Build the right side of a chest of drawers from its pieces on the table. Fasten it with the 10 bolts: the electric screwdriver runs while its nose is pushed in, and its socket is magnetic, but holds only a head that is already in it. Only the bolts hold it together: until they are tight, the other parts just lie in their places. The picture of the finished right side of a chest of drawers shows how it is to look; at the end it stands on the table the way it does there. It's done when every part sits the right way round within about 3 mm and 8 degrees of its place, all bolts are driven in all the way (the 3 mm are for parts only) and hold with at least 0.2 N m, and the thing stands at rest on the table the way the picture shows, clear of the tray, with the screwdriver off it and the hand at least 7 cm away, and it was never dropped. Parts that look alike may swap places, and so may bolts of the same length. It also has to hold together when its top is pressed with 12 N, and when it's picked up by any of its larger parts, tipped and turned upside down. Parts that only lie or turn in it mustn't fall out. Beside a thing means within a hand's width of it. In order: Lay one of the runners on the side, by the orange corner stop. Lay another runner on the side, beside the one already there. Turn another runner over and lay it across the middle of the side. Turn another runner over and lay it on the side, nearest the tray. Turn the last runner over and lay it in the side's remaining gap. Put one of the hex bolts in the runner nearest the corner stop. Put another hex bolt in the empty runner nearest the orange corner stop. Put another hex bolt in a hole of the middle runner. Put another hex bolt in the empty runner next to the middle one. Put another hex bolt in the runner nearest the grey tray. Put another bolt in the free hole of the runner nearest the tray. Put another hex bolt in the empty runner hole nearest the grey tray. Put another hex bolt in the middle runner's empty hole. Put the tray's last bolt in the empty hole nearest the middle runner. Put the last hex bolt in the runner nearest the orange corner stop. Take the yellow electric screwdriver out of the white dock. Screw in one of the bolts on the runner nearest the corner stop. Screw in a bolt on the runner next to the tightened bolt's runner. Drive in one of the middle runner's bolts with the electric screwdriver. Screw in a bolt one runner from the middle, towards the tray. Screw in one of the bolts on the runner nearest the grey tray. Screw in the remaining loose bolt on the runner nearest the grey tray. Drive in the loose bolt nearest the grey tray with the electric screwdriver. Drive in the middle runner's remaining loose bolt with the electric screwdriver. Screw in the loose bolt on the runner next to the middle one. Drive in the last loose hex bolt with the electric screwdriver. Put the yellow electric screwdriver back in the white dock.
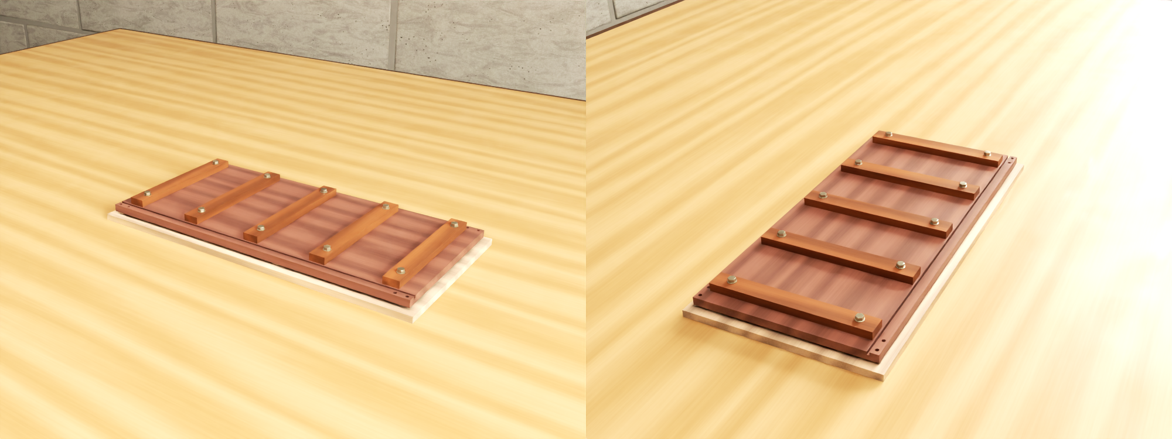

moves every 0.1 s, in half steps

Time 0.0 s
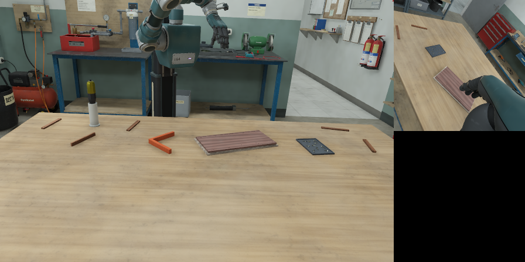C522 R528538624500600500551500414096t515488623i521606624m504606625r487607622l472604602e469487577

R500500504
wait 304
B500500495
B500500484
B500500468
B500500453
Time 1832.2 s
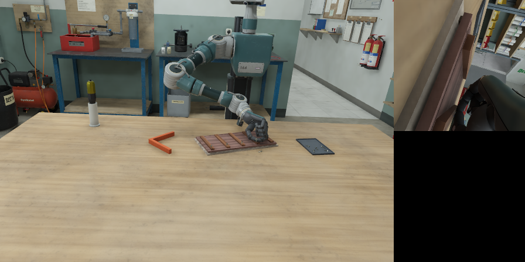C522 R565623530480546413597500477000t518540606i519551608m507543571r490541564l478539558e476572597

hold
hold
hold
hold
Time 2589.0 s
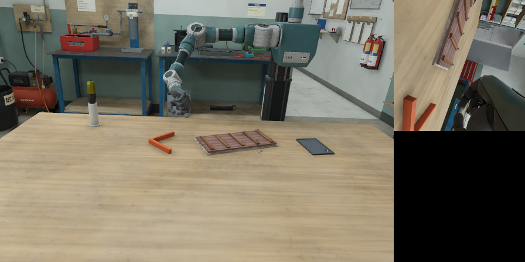C522 R479604551463546420591500458000t517536606i518559608m506543574r490541566l479540559e501530659

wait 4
R502498502
hold
R502496502
Re500510504
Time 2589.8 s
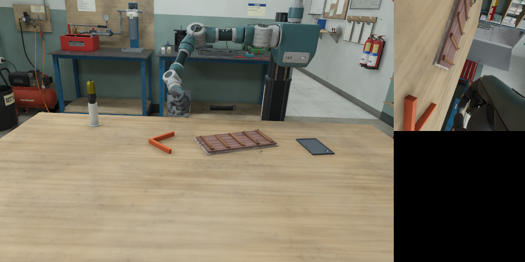C522 R479604551463546420591500458000t517536606i518559608m506543574r490541566l479540559e501530659

Re501520510
Re501526514
Re501524512
R502498502
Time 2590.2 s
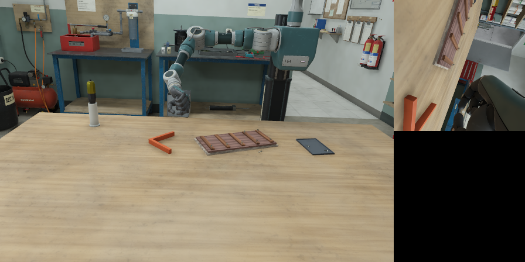C522 R479604551463546420591500458000t517536606i518559608m506543574r490541566l479540559e501535662

Re500512502
hold
hold
hold
hold
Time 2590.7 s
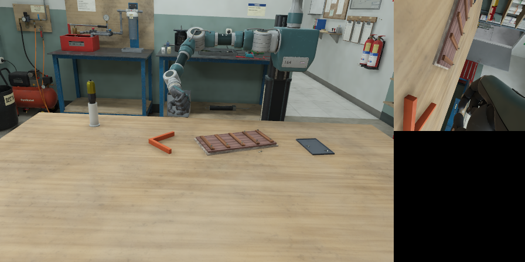C522 R479604551463546420591500458000t517536606i518559608m506543574r490541566l479540559e501536663

hold
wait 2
Re499494490
hold
Re499488488
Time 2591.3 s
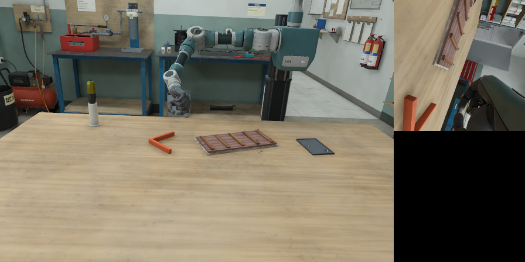C522 R479604551463546420591500458000t517536606i518559608m506543574r490541566l479540559e501535662

hold
Re499490488
hold
Re499490488
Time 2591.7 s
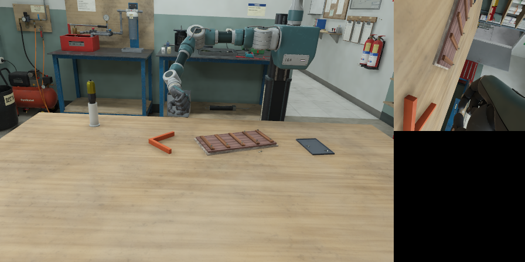C522 R479604551463546420591500458000t517536606i518559608m506543574r490541566l479540559e501533661

hold
Re499490486
hold
Re501490486
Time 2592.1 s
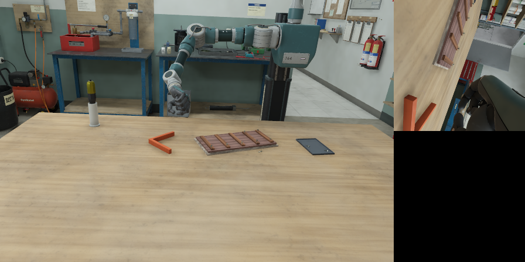C522 R479604551463546420591500458000t517536606i518559608m506543574r490541566l479540559e501531660

hold
Re501490486
hold
Re501488484
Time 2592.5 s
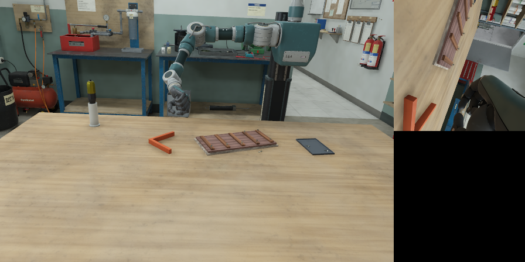C522 R479604551463546420591500458000t517536606i518559608m506543574r490541566l479540559e501530658

hold
Re503486482
Re503488480
Re505484478
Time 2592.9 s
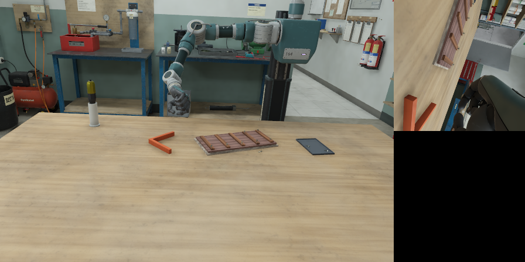C522 R479604551463546420591500458000t517536606i518559608m506543574r490541566l479540559e501527656

Re505486478
Re507486478
Re506486476
Re508484471
